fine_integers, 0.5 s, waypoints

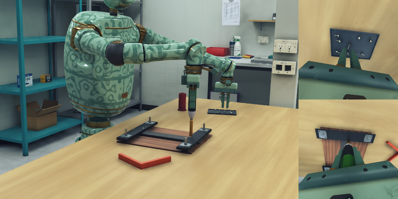R 606 -263 162, 0 0 -100, 35 -94 0, 30. L 566 349 37, 0 0 -100, -99 -16 0, 13. Base. Camera 1163 -1779 502, -43 88 -20, 90 44 2
60639,-26302,16217,-30894,-5551,43,2955,56586,34852,3718,23909,-20347,44,1271,0,0,0

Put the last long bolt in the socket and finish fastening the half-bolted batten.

60626,-26294,16321,-30895,-5550,40,48,56657,34614,1514,23640,-20652,38,1271,0,0,0
